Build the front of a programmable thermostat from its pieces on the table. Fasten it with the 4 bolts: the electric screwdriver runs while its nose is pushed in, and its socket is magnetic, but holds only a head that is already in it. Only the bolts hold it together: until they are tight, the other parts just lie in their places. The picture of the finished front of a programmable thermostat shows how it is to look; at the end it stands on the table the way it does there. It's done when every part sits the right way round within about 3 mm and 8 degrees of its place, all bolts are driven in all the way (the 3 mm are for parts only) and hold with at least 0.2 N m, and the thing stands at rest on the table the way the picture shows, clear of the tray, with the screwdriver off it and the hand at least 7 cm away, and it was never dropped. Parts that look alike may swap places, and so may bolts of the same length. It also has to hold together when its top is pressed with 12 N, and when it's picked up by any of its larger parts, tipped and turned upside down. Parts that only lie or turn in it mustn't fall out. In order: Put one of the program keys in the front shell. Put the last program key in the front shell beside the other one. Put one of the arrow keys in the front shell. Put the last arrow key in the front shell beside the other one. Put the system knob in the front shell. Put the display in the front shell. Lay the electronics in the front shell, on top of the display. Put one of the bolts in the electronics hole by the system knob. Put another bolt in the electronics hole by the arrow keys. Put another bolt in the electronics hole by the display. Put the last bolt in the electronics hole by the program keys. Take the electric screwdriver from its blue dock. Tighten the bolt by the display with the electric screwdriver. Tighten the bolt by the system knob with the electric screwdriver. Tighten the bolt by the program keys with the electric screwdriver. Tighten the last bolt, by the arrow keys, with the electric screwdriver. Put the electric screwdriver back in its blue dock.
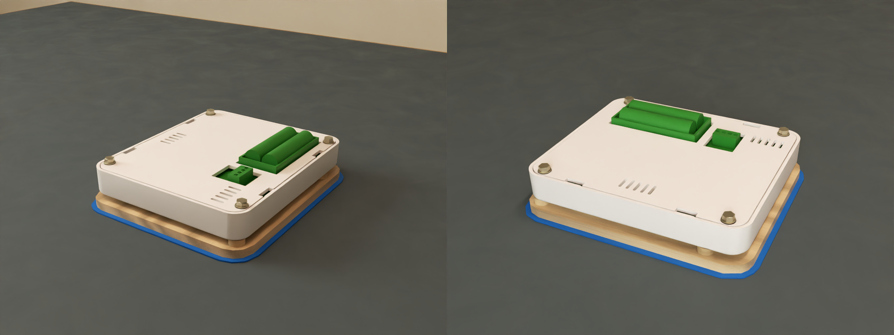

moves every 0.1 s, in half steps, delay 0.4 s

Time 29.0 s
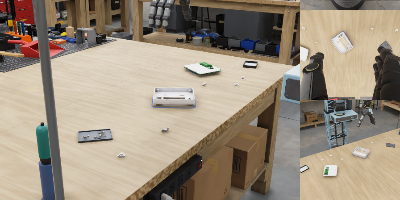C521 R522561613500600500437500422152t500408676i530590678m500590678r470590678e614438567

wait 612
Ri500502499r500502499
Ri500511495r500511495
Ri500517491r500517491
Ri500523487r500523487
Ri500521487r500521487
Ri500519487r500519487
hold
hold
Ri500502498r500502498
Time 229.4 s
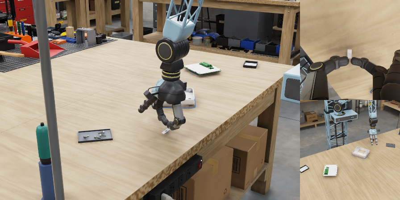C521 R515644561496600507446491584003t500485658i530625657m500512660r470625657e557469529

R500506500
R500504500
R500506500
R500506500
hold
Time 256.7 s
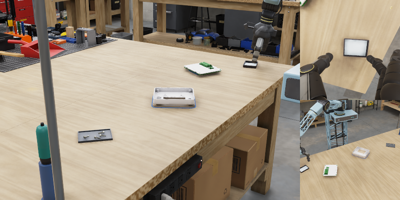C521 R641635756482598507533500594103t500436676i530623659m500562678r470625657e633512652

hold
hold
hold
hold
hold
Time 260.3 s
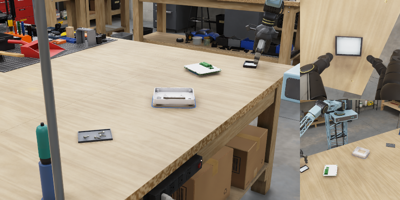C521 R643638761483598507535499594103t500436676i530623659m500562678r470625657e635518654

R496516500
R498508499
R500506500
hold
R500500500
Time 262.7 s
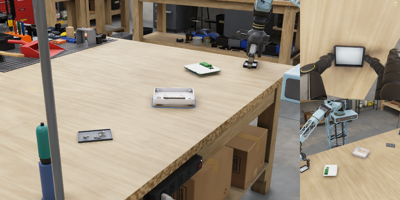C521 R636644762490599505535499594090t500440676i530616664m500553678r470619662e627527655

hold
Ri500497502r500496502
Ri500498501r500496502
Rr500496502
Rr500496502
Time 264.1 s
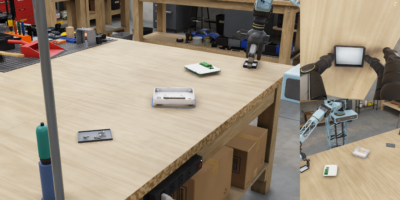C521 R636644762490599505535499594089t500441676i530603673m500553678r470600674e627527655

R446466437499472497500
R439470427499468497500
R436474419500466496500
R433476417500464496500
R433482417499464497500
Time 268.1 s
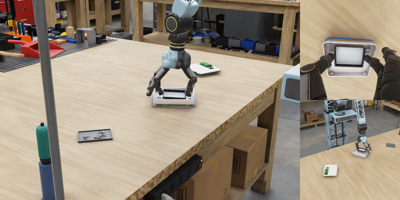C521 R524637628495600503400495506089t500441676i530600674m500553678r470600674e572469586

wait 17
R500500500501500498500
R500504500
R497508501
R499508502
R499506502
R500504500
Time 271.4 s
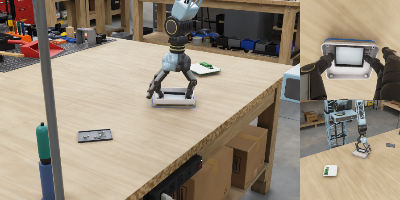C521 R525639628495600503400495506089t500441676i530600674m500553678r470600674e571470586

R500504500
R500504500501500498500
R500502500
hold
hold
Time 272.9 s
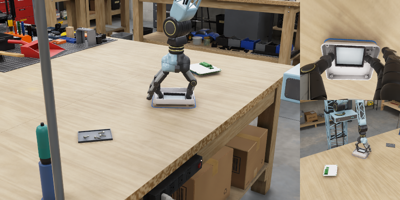C521 R525640628497600503400497506090t500441676i530600674m500555678r470600674e569471585

Rt500497500i500516490m500505500r500516490
Rt500499500i500516489r500516490
Ri500514490r500515489
Ri500510492m500504500r500510492
Ri500507494r500507494
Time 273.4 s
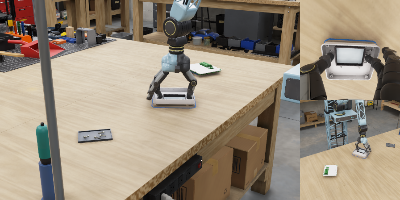C521 R525640628497600503400497506095t500439676i530600674m500557678r470600674e569471585

Ri500503497m500505500
Ri500505496r500502498
Ri500503497m500506500
Ri500504496
hold
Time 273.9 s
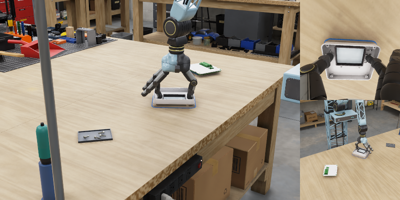C521 R525640628497600503400497506098t500437676i530622660m500559678r470621660e569471585

Rm500507500
R498498499
R500494500
R499486502m500503500
R502474505m500498500
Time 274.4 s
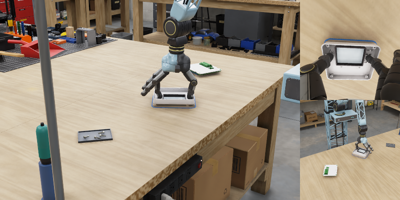C521 R525640628497600503400497506098t500437676i530623658m500559678r470624657e569471585

R500464509m500496500
R501460512
R501466512
R500476509
hold
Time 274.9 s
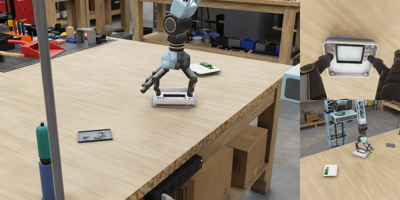C521 R525636629497600503400497506103t500437676i530625657m500564678r470624657e571470584

R500498500
hold
hold
hold
hold
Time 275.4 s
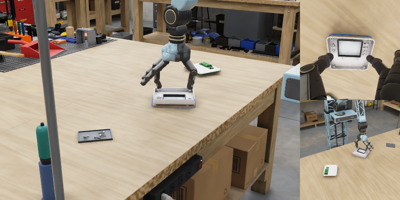C521 R525630631497600503400497506101t500437676i530625657m500562678r470624657e574466583

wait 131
R501498503500502500500t500502500m500497500
R503496508498506499500t500505500m500493500
R509494522497516501500t500509500m500490500
R519492540497528501500t500510500m500489500e504502511
R528490562497542501500t500508500m500488496
R536490579495556502500t500506500m500488491
R541492592494566504500t500506499m500488487
R544494598494568504500t500508494m500490486
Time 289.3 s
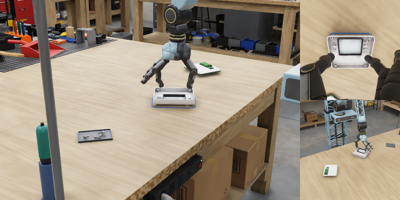C521 R526629633497600502401497514088t500442676i530625657m500554678r470624657e575466584

R544496598496568505500t500510488m500490490
R544500598496566505500t500511484m500497495
R546502599497566507500t500511486m500497498
R546502604497564505500t500509492m500498500e507528541
R545504601499564506500t500505501i500499501m500496499
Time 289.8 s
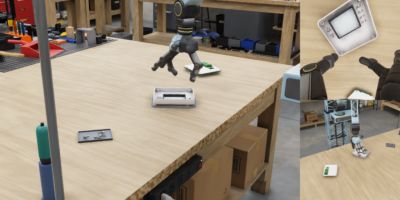C521 R536627654496600499421497562058t500453673i530625657m500535663r470624657e577468591

R542502599499564506500t500502506i500495504m500486495r500496504
R544502598501564507500t500509502i500493506m500476489r500494505
R544502598501562507500t500515494i500492506m500473485r500493506
R544506598501562507500t500517488i500492506m500485493r500492506
R544504598504564506500t500498498i500506495m500517509r500506495
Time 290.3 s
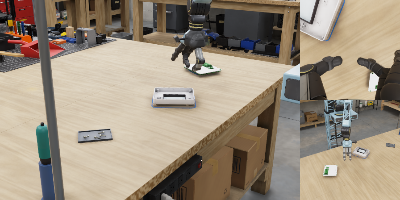C521 R547628680491600501469496595038t500467659i530624657m500529660r470624657e579475602

R544506598504564506500t500489502i500507494m500525513r500507494
R542508599504564506500i500508494e493546534
R544512600506564507500i500504497
R544514598506564505500
R543514596507562503500
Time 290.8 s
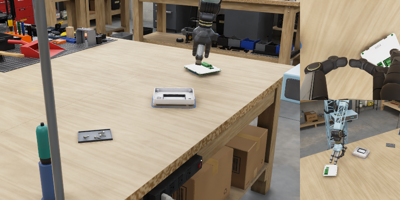C521 R559629705488599507525496597011t500479655i530619661m500513654r470620661e581483613

R539520591507562503500
R534526582507554503500
R529526569505544503500
R521522550506530501500
R512518530504518500500
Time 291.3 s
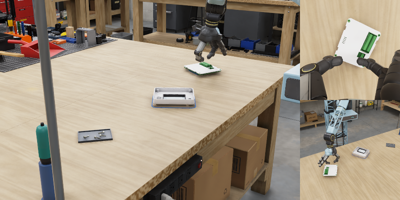C521 R570632730491598517573495568037t500468658i530625657m500529660r470624657e579497622

R505510513
R504504506502502501500
hold
hold
hold
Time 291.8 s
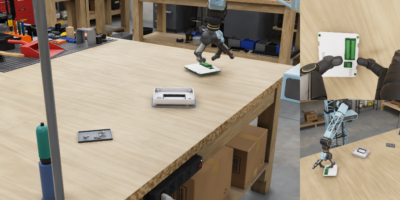C521 R576637743495597522590494544037t500468658i530625657m500529660r470624657e578511628

hold
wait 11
R498506499
R498514499e494512499
R498520499
R497520501502498501500
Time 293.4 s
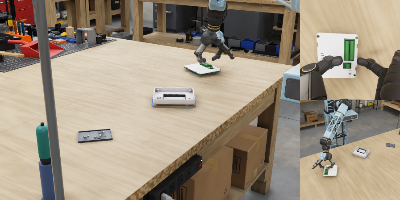C521 R576638744495597523590494543037t500468658i530625657m500529660r470624657e578511629

R499514502
hold
hold
hold
hold
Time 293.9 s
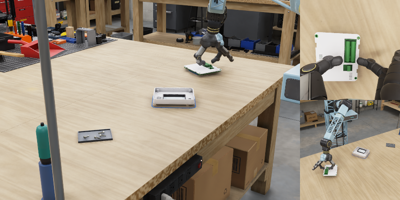C521 R575641744495597523590494543037t500468658i530625657m500529660r470624657e577513629

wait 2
R501502498
R501506498
R500508500
R500506500
R500504500
R500504500
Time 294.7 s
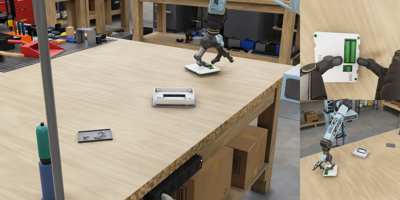C521 R576642744494597524590494543037t500468658i530625657m500529660r470624657e578514630

R500506500
R500506500
R500500500
hold
hold
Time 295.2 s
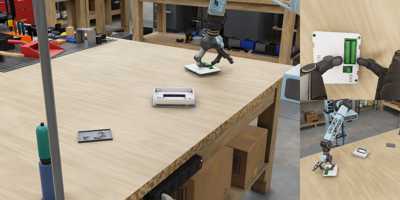C521 R575644744494597524590494544037t500468658i530625657m500529660r470624657e578515630

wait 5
Rt500505500m500497500
Rt500507500m500495500
Rm500495500
R500498500m500495500
Rm500495500
Rt500497500m500495500
Rt500502498i500498502m500492496r500498502
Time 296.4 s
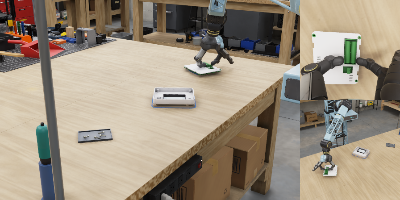C521 R575644744494597524590495543030t500472658i530625657m500526660r470624657e578515630

Rt500508495i500495505m500484491r500494505
Rt500514493i500491507m500477486r500493506
Rt500514493i500491507r500492506
R501500498t500516492i500492506m500475485r500492506
Ri500492506r500492506
Ri500492505r500492505
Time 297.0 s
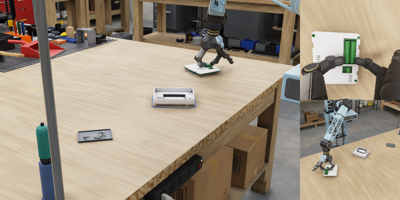C521 R576644744494597524590494543025t500473658i530623658m500522660r470623659e578515630

Ri500492505r500492505
R500500500500500500500i500492505m500474485r500492505
Ri500492505r500492505
Ri500492504r500492505
Ri500496502r500493504
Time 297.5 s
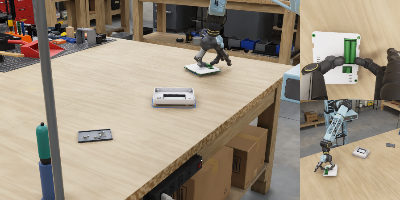C521 R576644744494597524590495543025t500474658i530610668m500522661r470611668e578515630

Ri500497501
Ri500497501
hold
Ri500497501
hold
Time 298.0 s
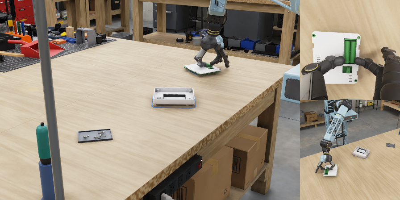C521 R576644744494597524590495543025t500474658i530599675m500522661r470599675e578515630

R500498500
R500494500
R496486494500498500500
R491478482500494500500
R482474463500488500500t500517491
R475470444500484500500m500476486
R468472427499478502500t500518489m500477487
R461476413497472501500t500519488m500478488
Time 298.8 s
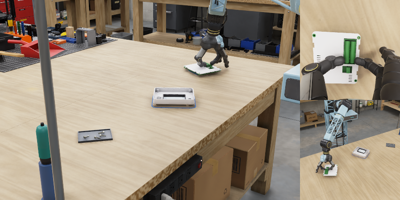C521 R576643744494597524590495544025t500474658i530594676m500522661r470597676e578514630

R456480406497470501500
R452482405497470501500
R455484404496472503500m500479489e502444459
R455486404496472503500
R455488404497472501500
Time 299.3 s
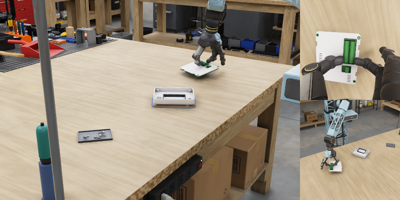C521 R569637729490597522581495558024t500472660i530594676m500520659r470597676e577500622

R455486404497472501500
R455488404497472501500
R457488404496472503500t500519487
R455490404495472502500
R454490405496472500500m500479490
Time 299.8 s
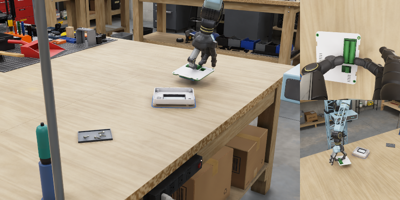C521 R556634704484597518564496577024t500472660i530594676m500520659r470597676e577485611

R453490403497472501500
R457490404497472501500e497472463
R457492404497472501500
R454494401496472500500
R455498404496472500500
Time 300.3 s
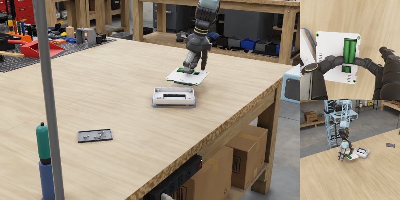C521 R545631680479597512543498590024t500472660i530594676m500520659r470597676e579474602

R459502414497476501500
R465510428497480501500
R473514445497484501500
R485514466497490501500
R492512483
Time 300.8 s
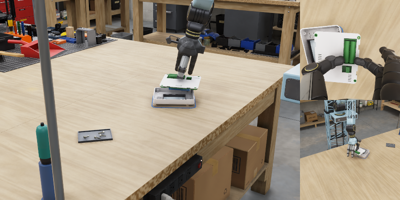C521 R533630655477597506519499598024t500473660i530594676m500521661r470597676e579468593

R498506495
hold
hold
hold
hold
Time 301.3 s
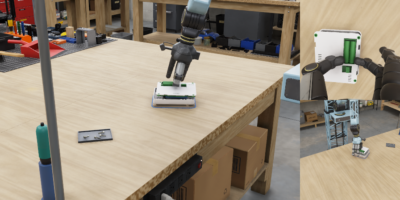C521 R527634643476597502507499600024t500473660i530594676m500521661r470597676e577468591

hold
hold
hold
Rm500478489
hold
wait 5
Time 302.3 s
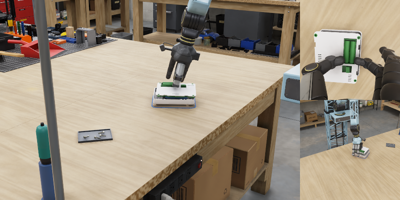C521 R527634643476597502508500600024t500473659i530594676m500521661r470597676e577468592

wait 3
R500500500498498499500
R496502503497498501500
R495502506
R492504512496500503500
R490504511496498503500
R491504509496498503500
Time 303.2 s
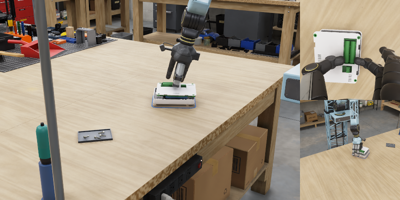C521 R527634643476597502507500600024t500473659i530594676m500521661r470597676e577468592

R493500506496498503500
R496498503
hold
hold
hold
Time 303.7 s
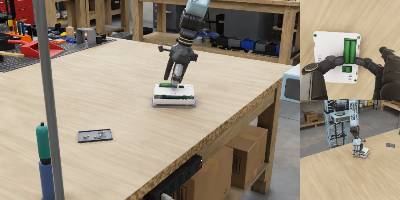C521 R524636645474597499506502600024t500473659i530594676m500521661r470597676e577471595

hold
Rt500518487
hold
hold
hold
Rm500476487
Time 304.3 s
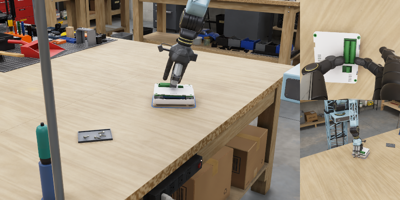C521 R524636645474596498505503600024t500473659i530594676m500521661r470597676e578471596

Rt500517489
hold
hold
hold
hold
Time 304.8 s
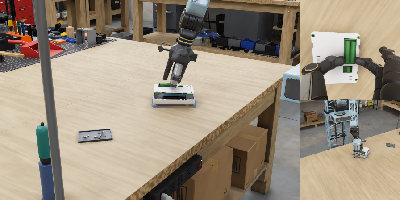C521 R524636645474596498505503600024t500474658i530594676m500523662r470597676e578471596

hold
hold
hold
hold
hold
Rm500475486
hold
hold
hold
hold
hold
Rt500516490
hold
hold
hold
hold
hold
Rm500475485
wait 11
R501500498503502499500
R501500498507502499500
R500500496510502498500
R499500497512502499500
R501500498511504501500
R502500496509504500500
R503500499
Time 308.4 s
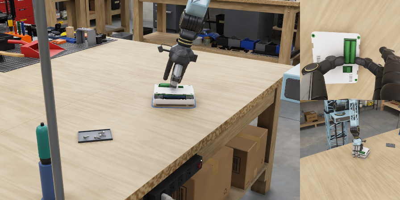C521 R524636645474597502506500600024t500474658i530594676m500522662r470597676e577471595

R500502500503500499500m500475484
R503502499
R504500497t500516491
R504500495
R504502495
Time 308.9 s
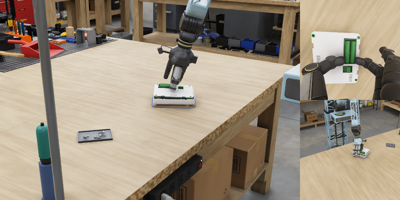C521 R524636645475596510509492599024t500474658i530594676m500522662r470597676e577470593

R503502499
R499500502
R497498501500500500500
R497498501
hold
